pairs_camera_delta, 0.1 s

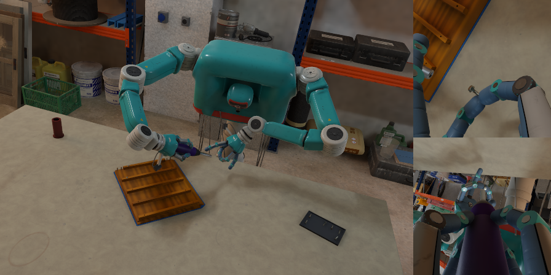R -76 46 1286, 67 22 70, -27 -81 51, 29, tips 0 -20 122, 21 0 122, 0 22 122, -21 0 122. L 51 88 1429, -72 64 25, -20 -55 81, 0, tips 0 5 110, 75 0 122, 0 -5 110, -75 0 122. Base. Camera 915, 12 -84 -53

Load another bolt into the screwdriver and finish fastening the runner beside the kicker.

R: position x=+5 y=-2 z=+11 rotation rx=-0.1 ry=+0.1 rz=-0.1 grip=-15 thumb thumb_x=+1 thumb_y=+24 thumb_z=-14 index index_x=-34 index_y=-3 index_z=-23 middle middle_x=+6 middle_y=-31 middle_z=-19 ring ring_x=+30 ring_y=-3 ring_z=-19 | L: position x=+0 y=+0 z=+0 thumb thumb_x=+0 thumb_y=-4 thumb_z=-2 index index_x=+0 index_y=+0 index_z=+0 middle middle_x=+0 middle_y=+7 middle_z=-6 ring ring_x=-1 ring_y=+0 ring_z=+0 | base forward=+0 left=+0 turn_left=+0.0
